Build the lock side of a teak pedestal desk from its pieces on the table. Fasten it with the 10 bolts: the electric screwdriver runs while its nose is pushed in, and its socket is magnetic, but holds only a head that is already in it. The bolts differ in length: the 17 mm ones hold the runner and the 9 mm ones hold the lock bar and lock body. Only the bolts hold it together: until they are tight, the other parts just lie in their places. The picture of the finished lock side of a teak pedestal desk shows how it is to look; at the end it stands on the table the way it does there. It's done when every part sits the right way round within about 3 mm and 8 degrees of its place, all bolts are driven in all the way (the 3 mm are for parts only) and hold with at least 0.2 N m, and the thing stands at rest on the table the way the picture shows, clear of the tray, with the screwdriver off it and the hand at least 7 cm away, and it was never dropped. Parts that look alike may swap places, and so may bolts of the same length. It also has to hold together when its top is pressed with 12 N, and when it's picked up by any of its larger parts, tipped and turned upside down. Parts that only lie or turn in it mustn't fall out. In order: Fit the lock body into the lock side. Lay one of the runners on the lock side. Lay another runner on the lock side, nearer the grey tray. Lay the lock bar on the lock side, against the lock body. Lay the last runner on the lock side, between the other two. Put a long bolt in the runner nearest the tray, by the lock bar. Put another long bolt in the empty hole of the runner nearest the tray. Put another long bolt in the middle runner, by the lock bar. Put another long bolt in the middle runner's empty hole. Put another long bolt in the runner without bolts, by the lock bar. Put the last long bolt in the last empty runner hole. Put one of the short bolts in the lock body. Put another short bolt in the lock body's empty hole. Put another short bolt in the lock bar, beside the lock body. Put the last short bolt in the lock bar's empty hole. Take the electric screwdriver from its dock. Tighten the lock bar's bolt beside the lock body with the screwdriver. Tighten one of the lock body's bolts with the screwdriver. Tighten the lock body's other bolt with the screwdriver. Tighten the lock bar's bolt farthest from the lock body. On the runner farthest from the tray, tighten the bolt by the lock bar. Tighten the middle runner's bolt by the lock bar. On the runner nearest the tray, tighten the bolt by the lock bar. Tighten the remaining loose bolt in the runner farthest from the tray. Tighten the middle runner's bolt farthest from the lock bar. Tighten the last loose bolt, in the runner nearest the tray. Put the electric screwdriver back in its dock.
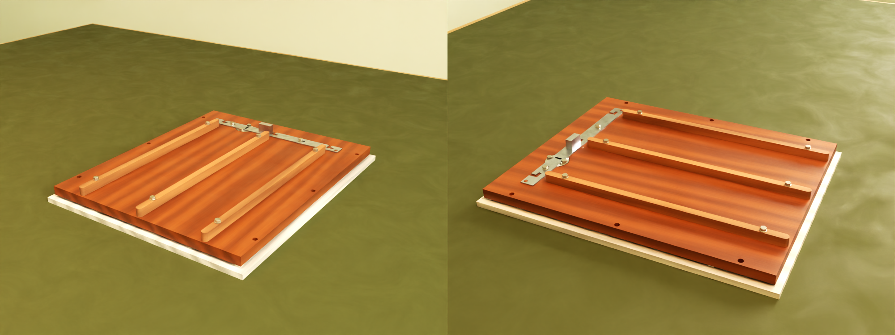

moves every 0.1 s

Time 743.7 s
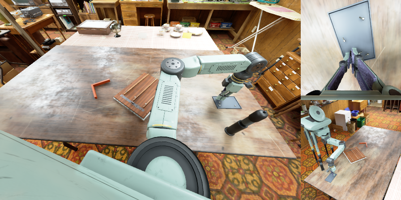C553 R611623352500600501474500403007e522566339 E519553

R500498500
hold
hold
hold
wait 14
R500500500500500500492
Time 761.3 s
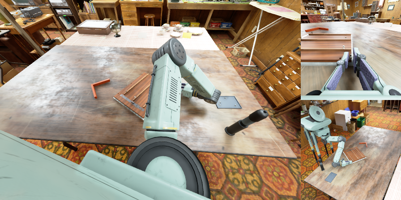C553 R537621375423525558560500580012e516547336 E519553

hold
hold
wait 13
R500501500
R500501500500500499488
hold
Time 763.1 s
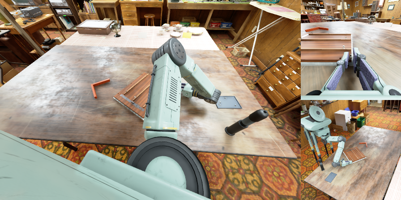C553 R537621375423526558560500580010e516547336 E519553

hold
R500501500499500500500
hold
hold
hold
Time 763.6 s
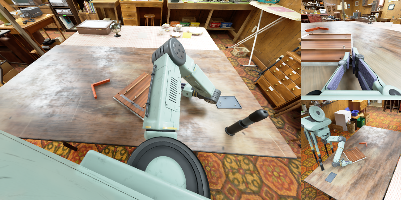C553 R537621375423526558560500580006e516547336 E519553

hold
hold
hold
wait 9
R500499500499500498500
R500497501497500496500
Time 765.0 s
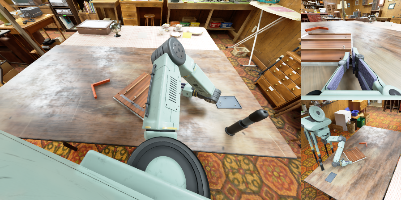C553 R537621375423528558560500580006e515547336 E519553

R499493501494500493500
R498489501492500490500
R497486501490500487500
R497485502489499486500
R494486504489499486500
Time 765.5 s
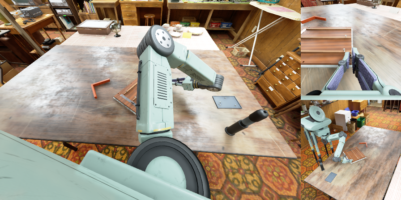C553 R536614376432552551560501580006e503538333 E519553

R491488506489500485500
R484491509489500485500e453498492
R479493513489500486500e447509494
R474497515489500486500e446518494
R474499516490500486500
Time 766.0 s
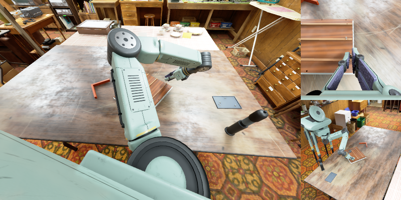C553 R526611382449577538560501580006e479538329 E519553

R473500516490500486500
R473499516489500486500
R473498516489500486500
R473498517489500485500
R473499517489500485500
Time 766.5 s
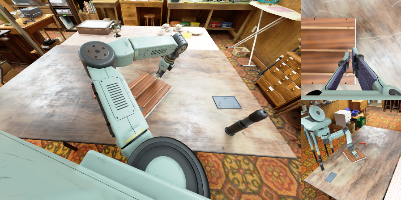C553 R512610391473594520560500580006e460544322 E519553

R474499517489500486500
R474499516490500486500
R474499516490500486500
R473500516490500486500
R474501516490500487500
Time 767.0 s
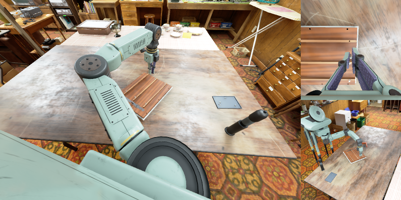C553 R497610399499600501560500580006e453553320 E519553

R477505514491500489500
R481509512494500492500
R487510508497500496500
R492509505
R497505503
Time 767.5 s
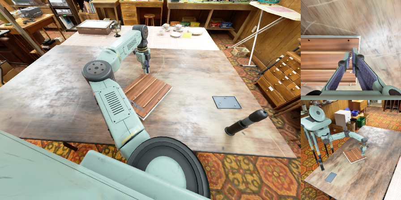C553 R490614404509599493560500580006e454559323 E519553

hold
hold
hold
R499500500
hold
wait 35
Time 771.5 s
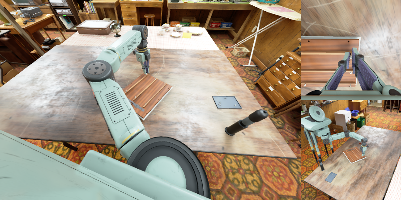C553 R490614404509599493560500580006e454560323 E519553

R500502499500500498500
R500503499501500496500
R500503500501500496500
R500502500
R501503500
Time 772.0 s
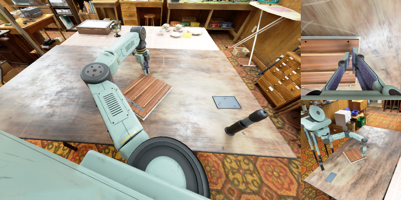C553 R490615404513599494560497580006e452561322 E519553

R501504500
R501504500
R500504500
R500503500
hold
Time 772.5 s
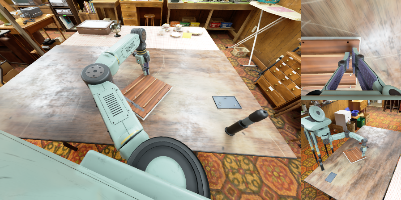C553 R490617404513599494560497580006e452562322 E519553

hold
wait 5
R500501501
hold
R499502500
hold
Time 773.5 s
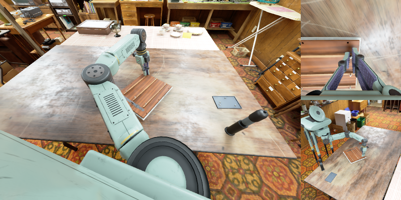C553 R490618404513599494560497580006e452562322 E519553

R500501500
R500502500
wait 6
Re501495500
hold
R500502500500500500514
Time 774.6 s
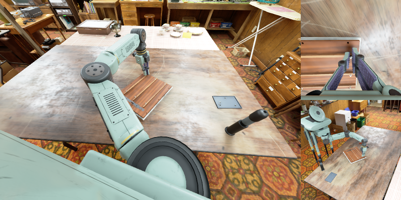C553 R490617404513599494560496580006e453561322 E519553

R500502500500500500505
hold
hold
hold
hold
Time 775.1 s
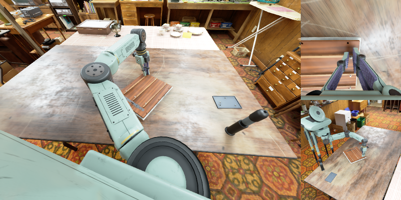C553 R490618404513599494560496580011e453561322 E519553

hold
hold
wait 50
R500499500
R501495500
R504491499500501500508
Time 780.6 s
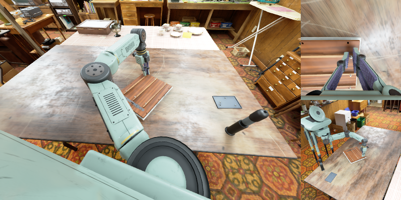C553 R490617404513599494560496580011e453560322 E519553

R512487495500504500500
R520488491500509501500
R531492487500515501500
R540496483501520501500
R544499482501522501500
